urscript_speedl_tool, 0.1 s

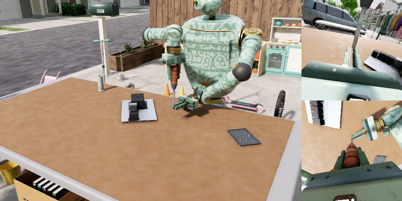R 105 411 1338, 0 100 -1, 88 0 47, 35. L 114 578 1342, -74 0 -67, -67 0 74, 8. Base. Camera 662, -1 37 93, 100 3 0

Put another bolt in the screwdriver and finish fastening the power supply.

speedl(in_tool([0.008, 0.000, -0.028, 0.00, 0.00, 0.00]), a=5) # right
rq_move(255) # right
speedl(in_tool([0.000, -0.002, -0.041, 0.00, 0.00, 0.00]), a=5) # left
rq_move(234) # left
set_base([0.000, 0.000, 0.00])
